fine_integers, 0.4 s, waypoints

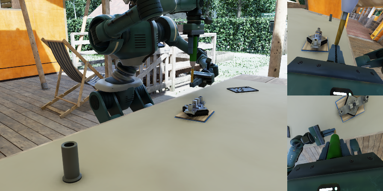R 350 59 257, 0 -1 -100, 0 -100 1, 31. L 352 67 94, 3 -98 -19, -100 -3 0, 3. Base. Camera 1005 -1003 379, -65 71 -26, 74 67 -1
35012,5877,25743,31359,41,39,3108,35190,6744,9428,13757,-13248,11352,275,0,0,0

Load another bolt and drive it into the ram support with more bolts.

34971,5866,25778,31357,25,57,0,35179,6742,9435,13739,-13231,11371,1775,4,2,1
